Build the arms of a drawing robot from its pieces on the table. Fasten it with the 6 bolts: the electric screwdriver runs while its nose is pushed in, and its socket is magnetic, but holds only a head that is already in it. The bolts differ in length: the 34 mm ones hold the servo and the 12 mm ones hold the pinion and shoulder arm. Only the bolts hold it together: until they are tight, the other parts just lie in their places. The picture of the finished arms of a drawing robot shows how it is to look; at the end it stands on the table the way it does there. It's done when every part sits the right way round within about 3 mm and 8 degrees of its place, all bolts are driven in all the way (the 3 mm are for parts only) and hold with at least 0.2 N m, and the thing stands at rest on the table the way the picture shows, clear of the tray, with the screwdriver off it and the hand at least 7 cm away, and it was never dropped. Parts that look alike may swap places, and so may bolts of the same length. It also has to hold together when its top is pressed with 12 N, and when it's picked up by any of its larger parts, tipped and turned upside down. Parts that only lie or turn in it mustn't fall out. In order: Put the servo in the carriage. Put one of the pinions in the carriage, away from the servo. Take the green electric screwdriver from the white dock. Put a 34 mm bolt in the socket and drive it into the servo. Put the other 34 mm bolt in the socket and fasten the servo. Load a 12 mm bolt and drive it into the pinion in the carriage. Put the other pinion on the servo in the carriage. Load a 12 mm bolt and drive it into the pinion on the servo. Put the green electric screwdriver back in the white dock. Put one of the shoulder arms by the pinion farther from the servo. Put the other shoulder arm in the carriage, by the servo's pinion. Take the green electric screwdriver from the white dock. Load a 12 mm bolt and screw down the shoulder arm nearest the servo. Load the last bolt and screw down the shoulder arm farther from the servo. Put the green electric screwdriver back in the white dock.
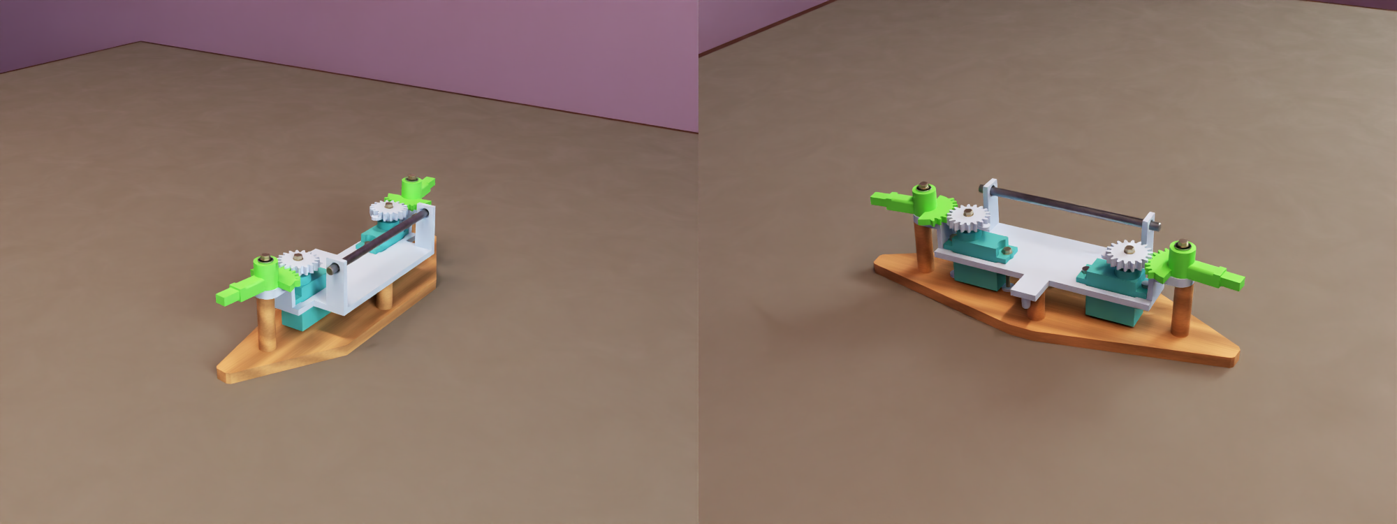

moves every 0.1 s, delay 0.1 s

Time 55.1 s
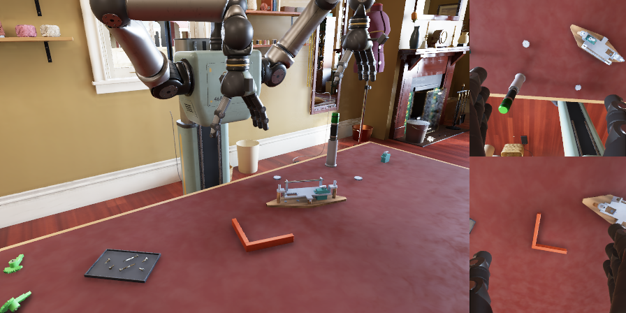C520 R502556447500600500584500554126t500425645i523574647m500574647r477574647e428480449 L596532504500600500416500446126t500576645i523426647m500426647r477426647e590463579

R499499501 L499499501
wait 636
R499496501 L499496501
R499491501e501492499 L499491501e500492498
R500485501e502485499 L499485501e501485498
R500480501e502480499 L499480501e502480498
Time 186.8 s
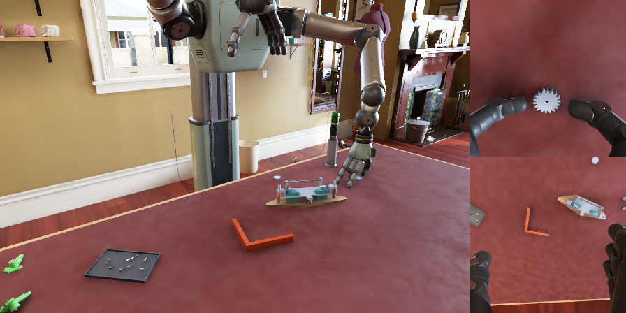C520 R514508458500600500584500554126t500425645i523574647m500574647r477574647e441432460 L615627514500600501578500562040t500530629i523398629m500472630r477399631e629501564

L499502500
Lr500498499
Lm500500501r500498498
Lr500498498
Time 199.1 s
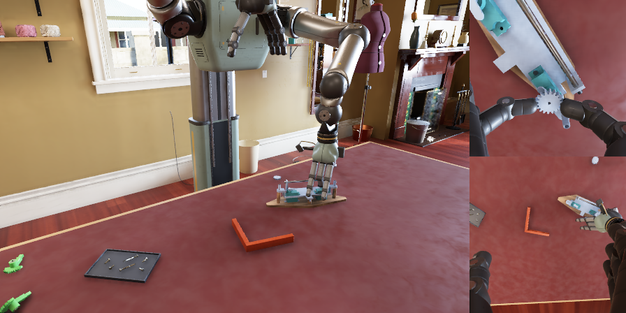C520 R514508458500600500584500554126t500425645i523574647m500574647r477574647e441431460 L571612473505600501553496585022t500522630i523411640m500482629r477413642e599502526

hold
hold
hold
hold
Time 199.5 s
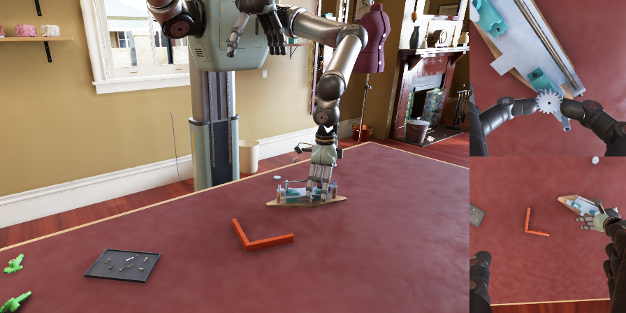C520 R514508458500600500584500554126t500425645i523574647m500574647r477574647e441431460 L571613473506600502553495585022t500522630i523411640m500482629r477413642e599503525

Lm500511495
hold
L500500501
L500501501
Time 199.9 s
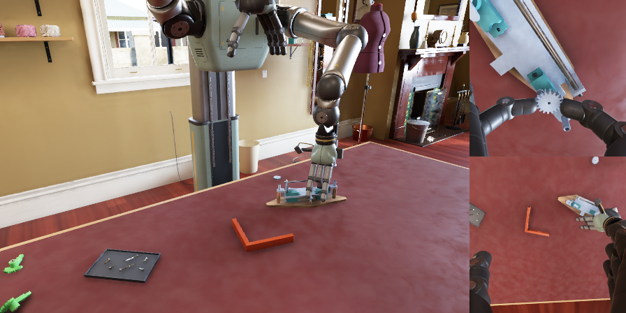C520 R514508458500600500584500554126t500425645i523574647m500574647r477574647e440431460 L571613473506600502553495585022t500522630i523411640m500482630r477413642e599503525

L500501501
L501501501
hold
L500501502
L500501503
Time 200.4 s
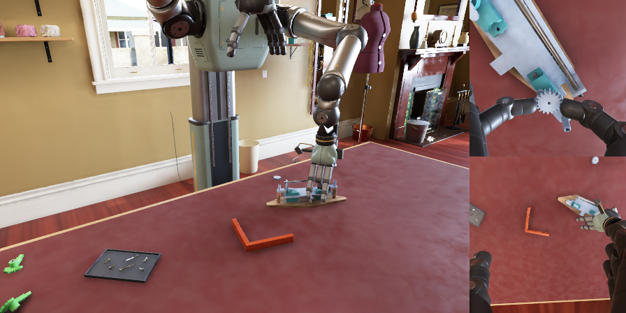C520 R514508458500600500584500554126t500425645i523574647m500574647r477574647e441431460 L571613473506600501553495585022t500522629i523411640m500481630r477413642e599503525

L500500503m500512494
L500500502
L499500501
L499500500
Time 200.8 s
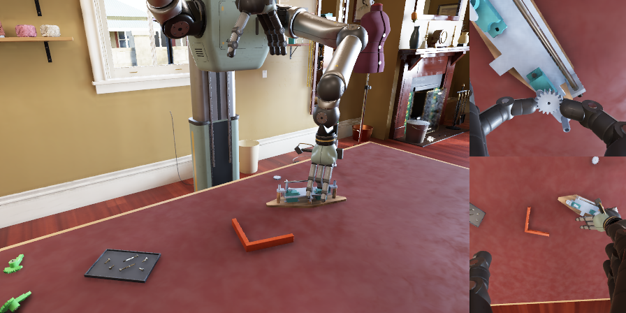C520 R514508458500600500584500554126t500425645i523574647m500574647r477574647e441431460 L571613473506600502553495585022t500522629i523411640m500481630r477413642e599503525

hold
hold
L500501502
hold
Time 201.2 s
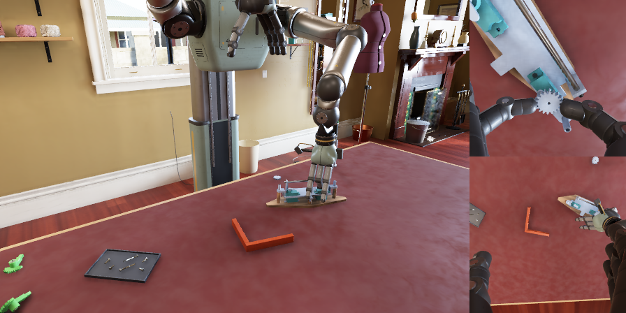C520 R514508458500600500584500554126t500425645i523574647m500574647r477574647e441431460 L571613473506600502553495585022t500522629i523411640m500481630r477413642e599503525

L500500502
hold
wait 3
Le502534513
hold
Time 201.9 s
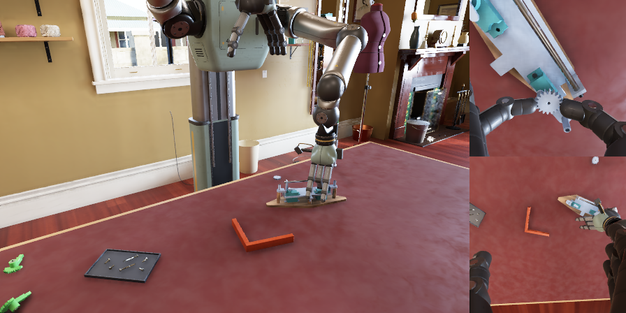C520 R514508458500600500584500554126t500425645i523574647m500574647r477574647e440431460 L570613473506600501553496585022t500522629i523411640m500481630r477413642e599508528

hold
L502500501
hold
hold
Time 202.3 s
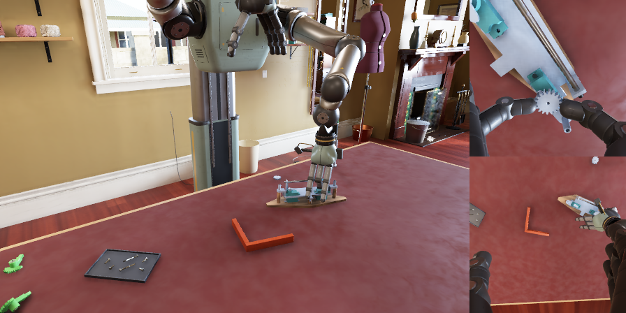C520 R514507458500600500584500554126t500425645i523574647m500574647r477574647e441431460 L570613473506600502553495585022t500521629i523411640m500481630r477413642e600511529

hold
Lt500492496
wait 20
Lm500513493
hold
hold
hold
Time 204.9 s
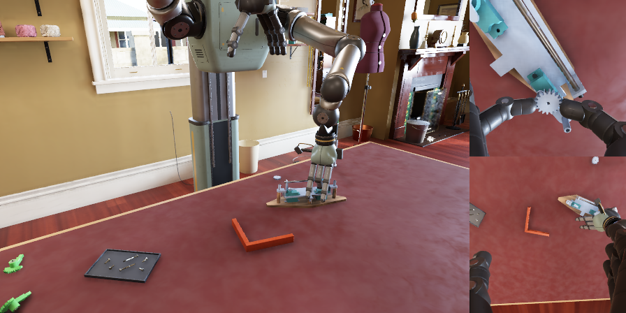C520 R514508458500600500584500554126t500425645i523574647m500574647r477574647e441431460 L570613473506600502553495585022t500521629i523411640m500481629r477413642e600511529

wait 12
L502500502
hold
L502500501
hold
L499499501
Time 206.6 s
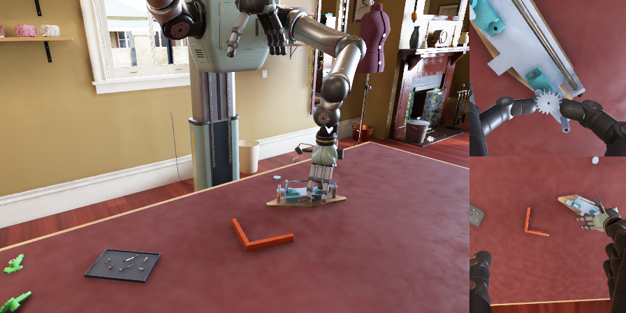C520 R514508458500600500584500554126t500425645i523574647m500574647r477574647e441431460 L571613473506600502553495585022t500521629i523411640m500481630r477413642e600511529

L498499502
L498500502
L499500501
L500500500
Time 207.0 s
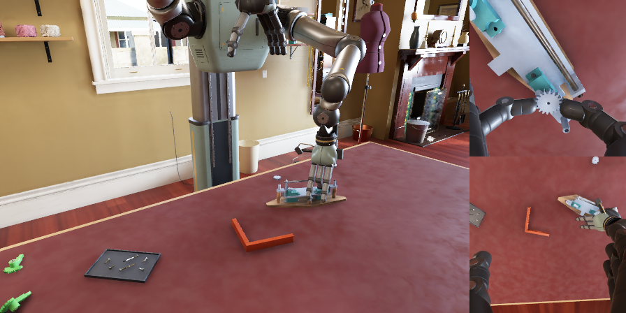C520 R514508458500600500584500554126t500425645i523574647m500574647r477574647e441431460 L571613473506600502553495585022t500521629i523411640m500481629r477413642e600511529

L500501500t500492496
L501501500
hold
L500500501
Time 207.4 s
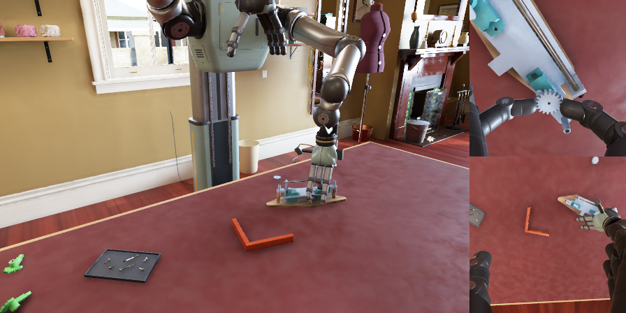C520 R514507458500600500584500554126t500425645i523574647m500574647r477574647e441431460 L571614473506600502553495585022t500522629i523411640m500481629r477413642e600511529

hold
hold
hold
hold
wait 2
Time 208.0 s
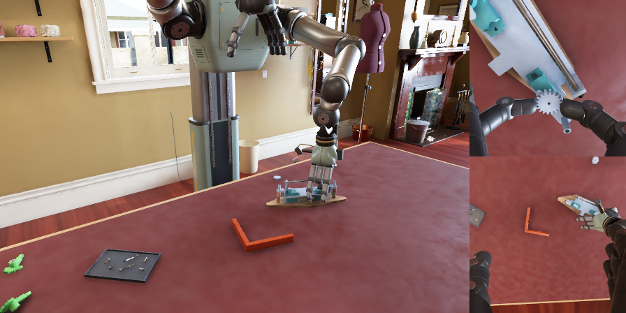C520 R514508458500600500584500554126t500425645i523574647m500574647r477574647e441431460 L571614473506600502553495585022t500522629i523411640m500481629r477413642e600511529

Le496525509
hold
Lm500512494
hold
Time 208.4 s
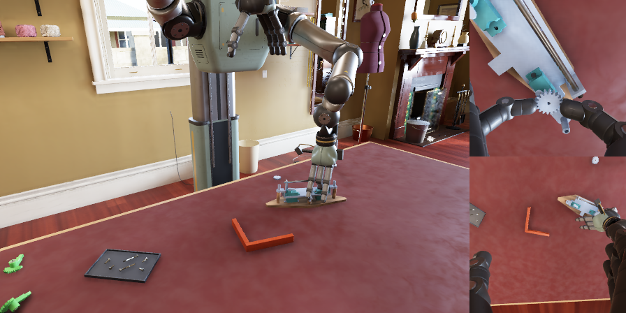C520 R514508458500600500584500554126t500425645i523574647m500574647r477574647e440432460 L571614473506600502553496585022t500522629i523411640m500481629r477413642e599518532

hold
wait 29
Lm500512495
hold
hold
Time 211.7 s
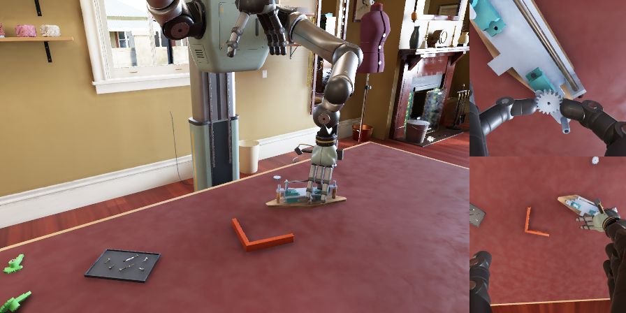C520 R514508458500600500584500554126t500425645i523574647m500574647r477574647e441432460 L571614473506600502553495585022t500522629i523411640m500481629r477413642e599518532

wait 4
Lt500493497m500510496
Lt500497499m500504499r500499500
Lt500501500m500500501
Lm500499500
Lt500502500r500500501
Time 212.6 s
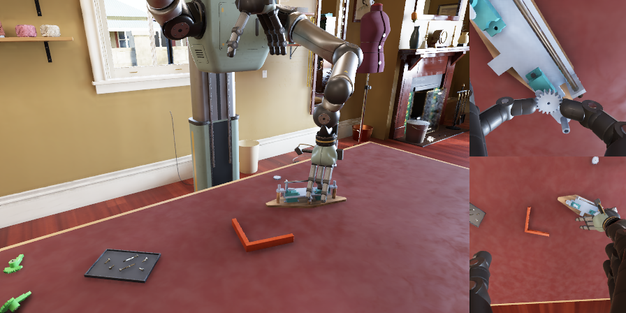C520 R514508458500600500584500554126t500425645i523574647m500574647r477574647e441432460 L571614473506600502553495585023t500522629i523411640m500481629r477413641e599518532

Lm500498500
Lt500503500m500497500r500501500
Lt500506500i500496497m500493501r500496497
Lt500505500i500494496m500493501r500490493
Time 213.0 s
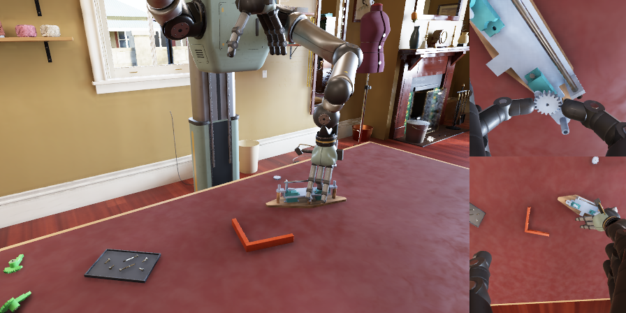C520 R514508458500600500584500554126t500425645i523574647m500574647r477574647e441432460 L571614473506600502553495585032t500526629i523410639m500476630r477415643e599518532

Lm500496501r500484489
Li500491493
Li500491493r500492494
Li500494495
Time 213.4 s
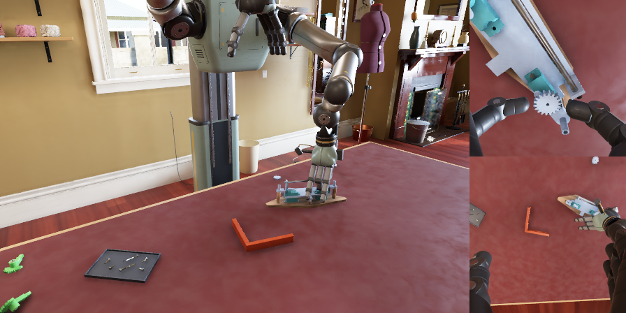C520 R514508458500600500584500554126t500425645i523574647m500574647r477574647e441432460 L571614473506600502553495585037t500528629i523402633m500473630r477403634e599518532

Li500496496r500496497
Lr500496496
L500497501i500497497r500496496
L500495501e500493497
L500489501r500498498e502486495
